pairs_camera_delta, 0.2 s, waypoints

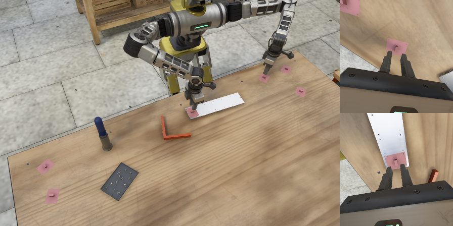R 115 -37 1339, 0 60 80, 36 75 -56, 22. L 538 -237 1504, -1 60 80, -53 67 -51, 24. Base. Camera 1876, 0 -60 -80

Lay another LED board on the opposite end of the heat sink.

R: position x=+0 y=+0 z=+0 rotation rx=+0.0 ry=-0.1 rz=+0.0 | L: position x=+0 y=+1 z=+2 rotation rx=-0.1 ry=-0.1 rz=-0.2 | base forward=+0 left=+0 turn_left=+0.0
